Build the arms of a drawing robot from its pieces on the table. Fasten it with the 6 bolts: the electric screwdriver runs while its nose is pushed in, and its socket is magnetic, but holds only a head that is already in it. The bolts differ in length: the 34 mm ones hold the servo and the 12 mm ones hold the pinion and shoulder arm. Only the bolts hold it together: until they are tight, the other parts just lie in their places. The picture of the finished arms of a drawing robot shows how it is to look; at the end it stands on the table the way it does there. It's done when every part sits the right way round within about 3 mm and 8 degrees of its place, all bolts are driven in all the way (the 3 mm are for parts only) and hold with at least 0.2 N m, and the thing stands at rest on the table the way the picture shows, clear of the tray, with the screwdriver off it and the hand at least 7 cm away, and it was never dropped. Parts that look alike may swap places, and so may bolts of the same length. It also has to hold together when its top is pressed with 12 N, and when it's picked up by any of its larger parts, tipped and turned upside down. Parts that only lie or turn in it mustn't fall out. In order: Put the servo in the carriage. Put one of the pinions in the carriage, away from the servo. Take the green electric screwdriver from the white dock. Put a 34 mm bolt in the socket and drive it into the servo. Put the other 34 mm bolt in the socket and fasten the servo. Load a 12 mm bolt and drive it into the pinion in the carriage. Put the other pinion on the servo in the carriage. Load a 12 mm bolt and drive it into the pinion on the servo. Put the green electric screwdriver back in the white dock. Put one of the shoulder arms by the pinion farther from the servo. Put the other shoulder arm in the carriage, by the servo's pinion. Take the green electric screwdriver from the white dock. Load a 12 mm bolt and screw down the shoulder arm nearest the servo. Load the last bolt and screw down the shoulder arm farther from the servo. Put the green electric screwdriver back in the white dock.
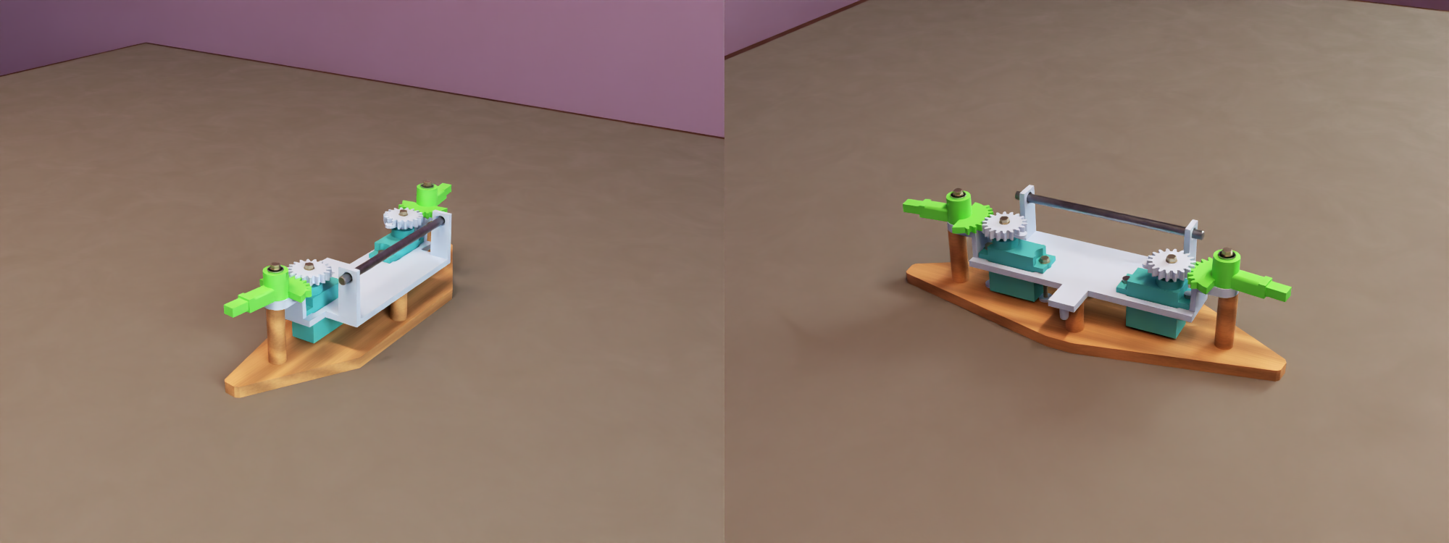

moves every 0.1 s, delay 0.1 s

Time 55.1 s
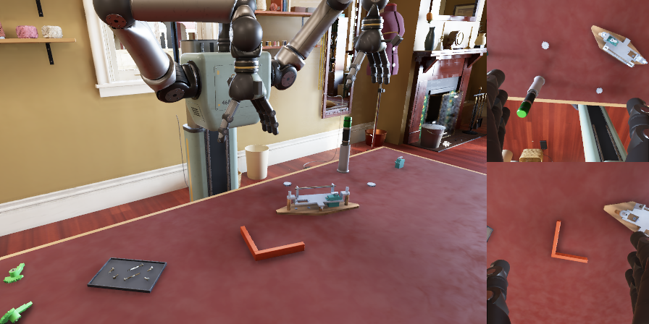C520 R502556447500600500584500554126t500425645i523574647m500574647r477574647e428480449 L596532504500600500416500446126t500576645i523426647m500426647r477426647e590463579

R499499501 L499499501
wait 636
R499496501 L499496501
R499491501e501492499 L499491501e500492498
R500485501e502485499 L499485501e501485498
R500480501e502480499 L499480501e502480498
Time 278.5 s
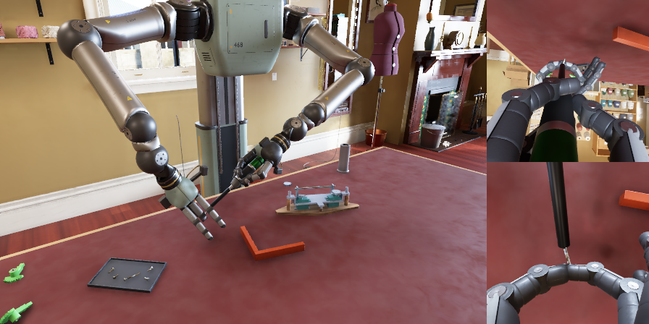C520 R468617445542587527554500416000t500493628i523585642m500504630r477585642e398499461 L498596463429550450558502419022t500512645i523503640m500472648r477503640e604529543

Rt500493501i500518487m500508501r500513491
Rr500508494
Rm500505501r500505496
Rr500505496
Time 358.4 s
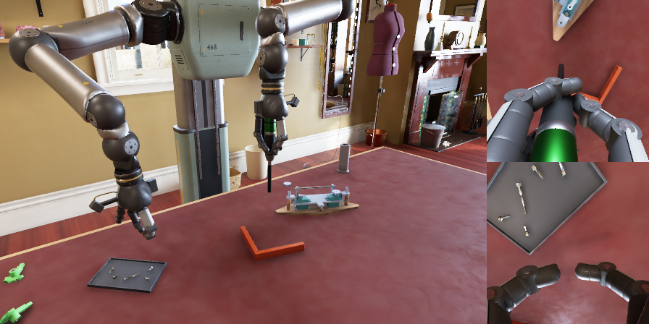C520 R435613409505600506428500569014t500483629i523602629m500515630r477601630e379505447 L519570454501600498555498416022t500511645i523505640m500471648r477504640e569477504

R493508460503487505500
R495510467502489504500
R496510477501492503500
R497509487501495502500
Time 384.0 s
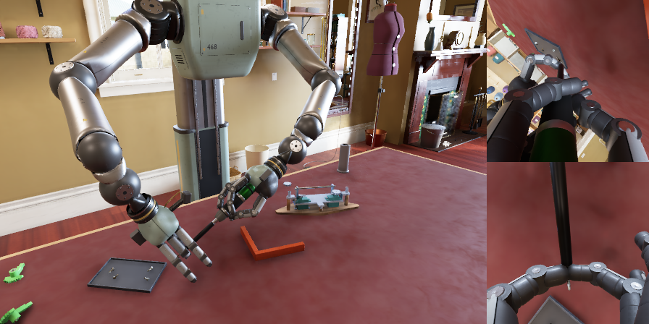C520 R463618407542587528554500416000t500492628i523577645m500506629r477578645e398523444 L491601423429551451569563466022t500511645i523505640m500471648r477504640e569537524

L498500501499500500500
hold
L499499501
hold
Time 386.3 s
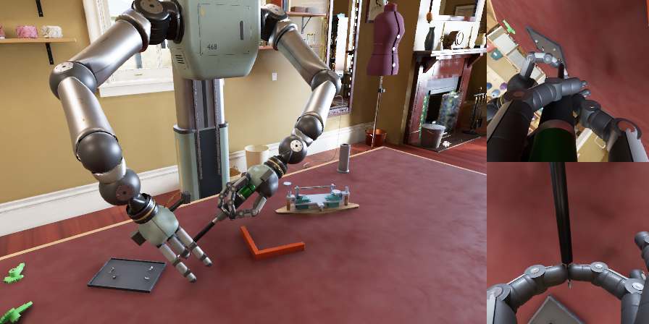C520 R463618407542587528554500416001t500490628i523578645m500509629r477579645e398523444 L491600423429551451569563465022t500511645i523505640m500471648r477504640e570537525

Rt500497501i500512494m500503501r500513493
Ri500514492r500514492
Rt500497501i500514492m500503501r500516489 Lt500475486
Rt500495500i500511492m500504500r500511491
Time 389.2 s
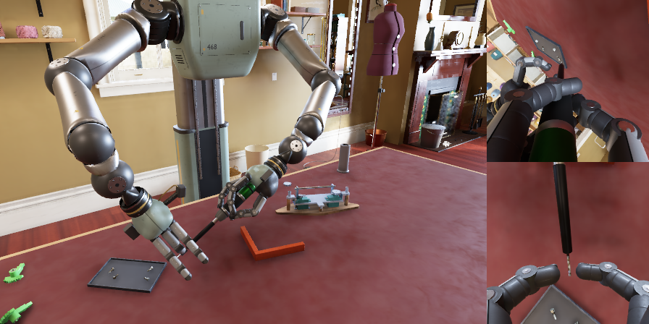C520 R461613405542587528554500416015t500483628i523602629m500516630r477603629e396520443 L491600423429551451569563465022t500511645i523505640m500471648r477504640e570537525

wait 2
L501497502
L503494504500501498500
L507490507500502496500r500500501e510489498
L513483512500503492500
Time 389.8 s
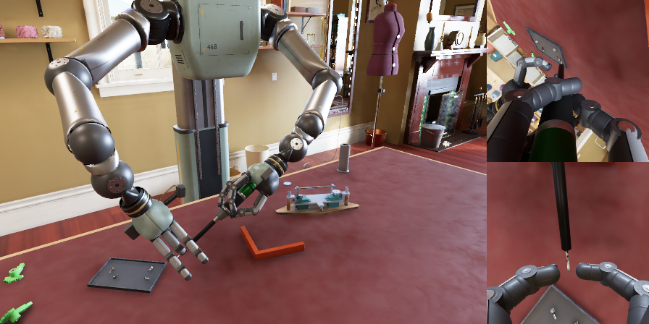C520 R461613405542587528554500416015t500483628i523602629m500516630r477603629e396520443 L492599424430553452571561464022t500511645i523505640m500471648r477504640e572535525

L520476517500504489500
L525469521500506486500r500501499
L527467524500508484500
L529468524501509482500
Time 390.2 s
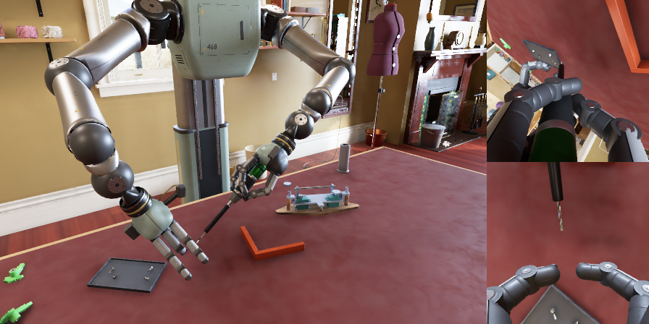C520 R461613405542587528554500416015t500483628i523602629m500516630r477603629e396520443 L502587432438566457578546458022t500511645i523505640m500471648r477505640e585523527

L531472524502509482500
L533473525502510481500r500499501
L533475526503511482500e514458497
L533476527504512482500
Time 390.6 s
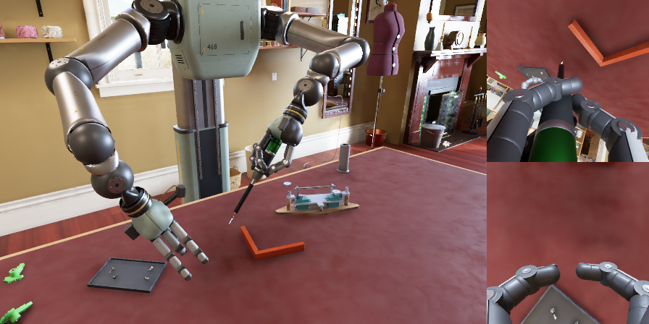C520 R461613405542586528554500416015t500483628i523602629m500516630r477603629e396520443 L519575444456584468581522445022t500511645i523505640m500471648r477504641e593506527

L534479527505512481500
L534482527505513481500
L535485528506514482500
L535488530507515482500e500464496
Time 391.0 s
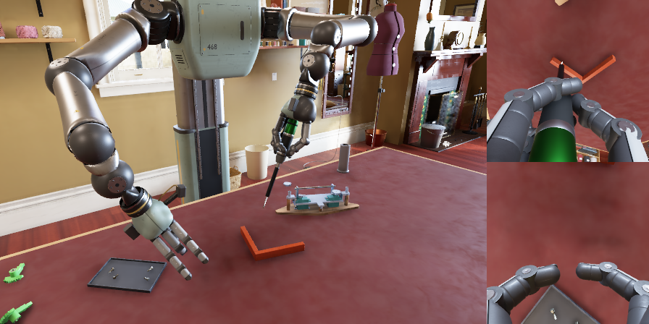C520 R461613405542587528554500416015t500483628i523602629m500516630r477603629e396520443 L532569454473594479574507433022t500511645i523505640m500471648r477504641e596491527

L536492532508515482500e497454495
Re503501499 L533498529508514483500e493454493
Re499505499 L531504526508513485500e490462492
Re496509499 L522509519507509490500
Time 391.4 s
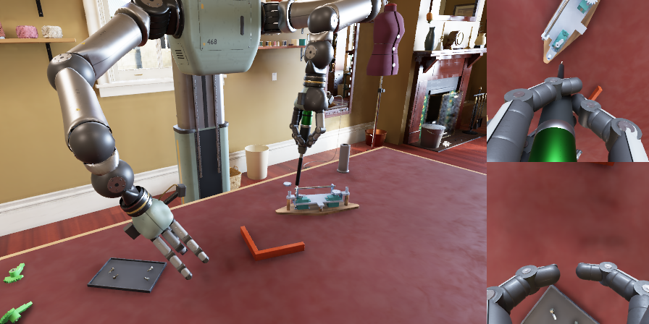C520 R461613405542586528554500416015t500483628i523602629m500516630r477603629e398518443 L547569466494600493559498419022t500511645i523505640m500471648r477504641e594474525

Re496508498 L515510512504506493500e493494495
Re496507498 L507510507
Re496507498 L502506503501501499500
Re497508498 L500503502
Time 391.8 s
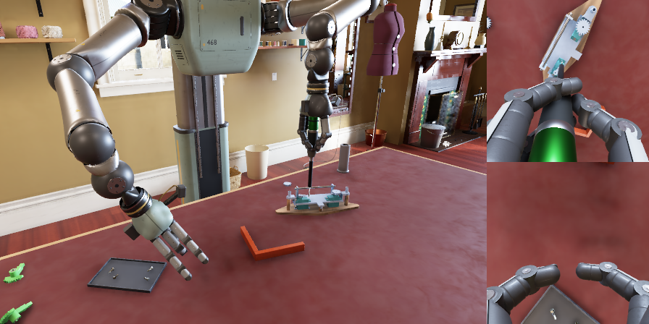C520 R461613405542587528554500416015t500483628i523602629m500516630r477603629e398518443 L551573469500600497554498416022t500511645i523505640m500471648r477504641e593473524

Le498502499
hold
hold
hold
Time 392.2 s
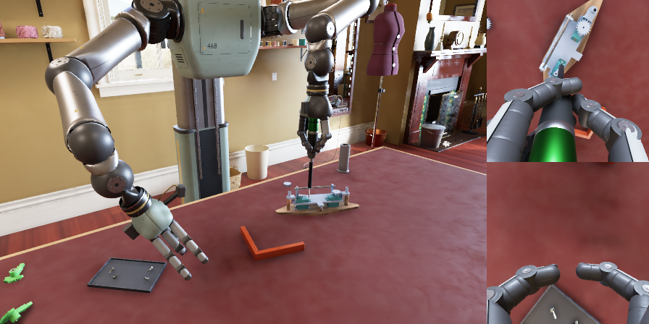C520 R461613405542587527554500416015t500483628i523602629m500516630r477603629e396520444 L551574469500600498554498416022t500510645i523505640m500471648r477504641e593473524

L500499502
hold
hold
hold
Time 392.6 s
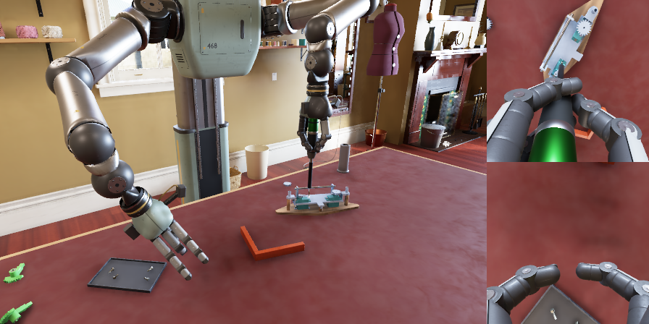C520 R461613405542587528554500416015t500483628i523602629m500516630r477603629e396520444 L551574469500600498554498416022t500510645i523505640m500471648r477504641e593473524

hold
hold
hold
hold
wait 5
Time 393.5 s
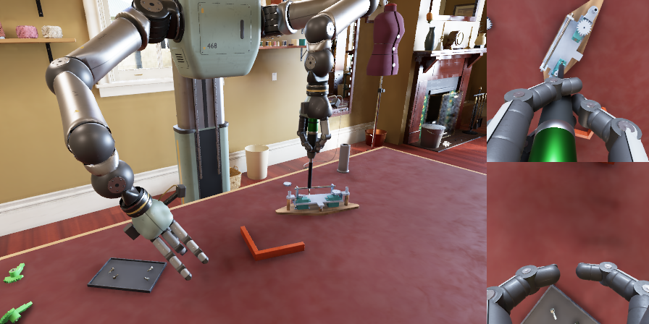C520 R461613405542587528554500416015t500483628i523602629m500516630r477603629e396520444 L551574469500600498554498416022t500510645i523505640m500471648r477503641e593473524

Lr500499500
hold
hold
hold
Lr500501499
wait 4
Lr500500501
hold
hold
hold
Lr500501499
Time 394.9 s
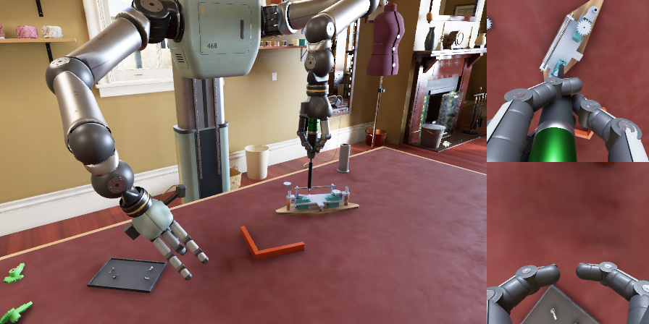C520 R461613405542587528554500416015t500483628i523602629m500516630r477603629e396520444 L551574469500600498554498416022t500511645i523505640m500471648r477504641e593473524

hold
hold
hold
Lr500499501
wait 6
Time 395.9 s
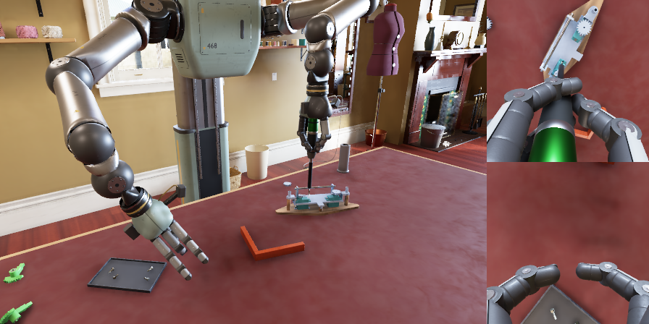C520 R461613405542587528554500416015t500483628i523602629m500516630r477603629e396520444 L551574469500600498554498416022t500510645i523505640m500471648r477503641e593473524

hold
hold
hold
hold
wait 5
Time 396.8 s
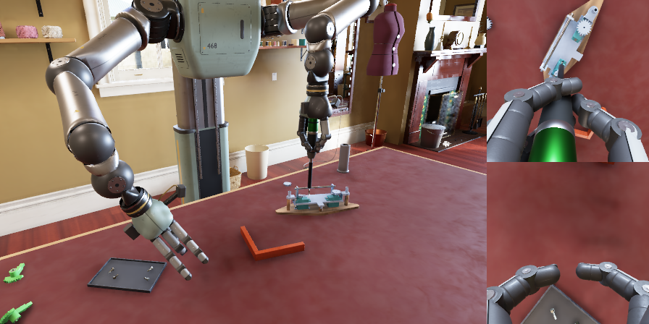C520 R461613405542587528554500416015t500483628i523602629m500516630r477603629e396520444 L551574469500600498554498416022t500510645i523505640m500471648r477503641e593473524

hold
hold
hold
hold
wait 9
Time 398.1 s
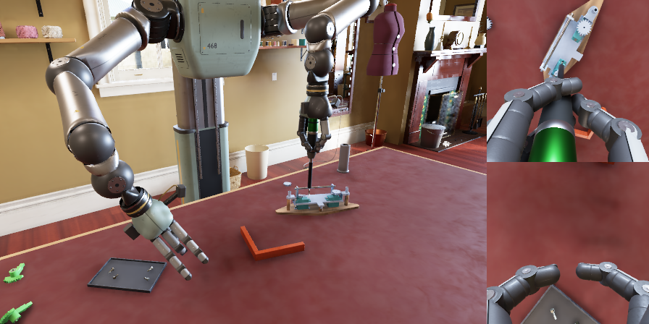C520 R461613405542587528554500416015t500483628i523602629m500516630r477603629e396520444 L551574469500600498554498416022t500510645i523505640m500471648r477503641e593473524

hold
hold
hold
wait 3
L500499501
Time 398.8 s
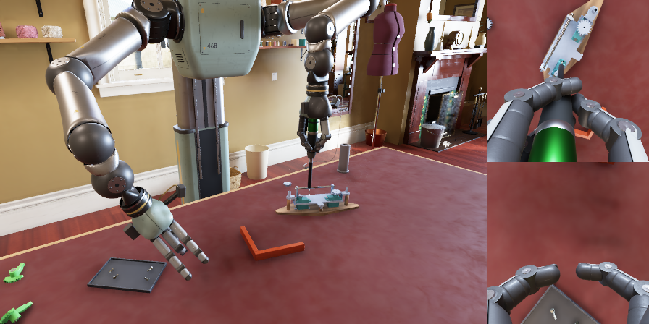C520 R461613405542587528554500416015t500483628i523602629m500516630r477603629e396520444 L551574469500600498554498416022t500510645i523505640m500471648r477503641e593473524

L501500501
L501501501
L500501501
L500500501
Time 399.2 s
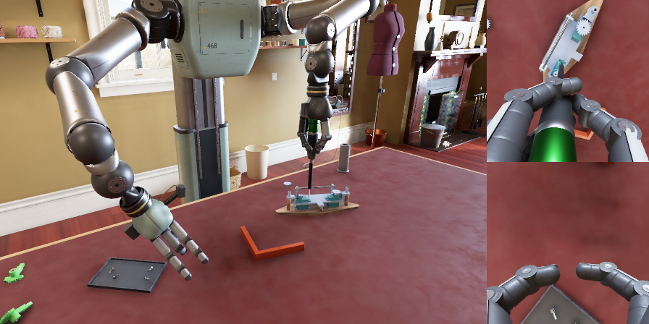C520 R461613405542587528554500416015t500483628i523602629m500516630r477603629e396520444 L551575469500600498554498416022t500510645i523505640m500471648r477503641e593474523

L500500501
L500500501
hold
L500500502
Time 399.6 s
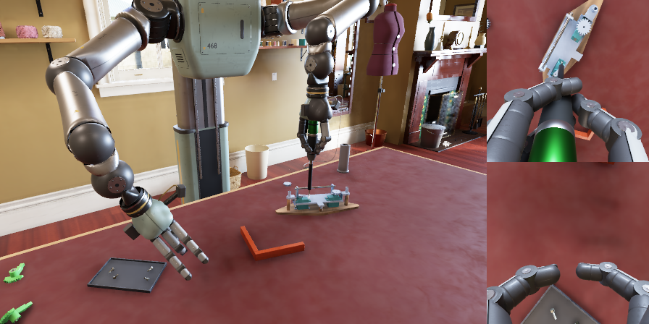C520 R461613405542587528554500416015t500483628i523602629m500516630r477603629e396520444 L551575468500600498554498416022t500510645i523505640m500471648r477503641e593474523

L500501502
L501501502
L500498502
L500497501
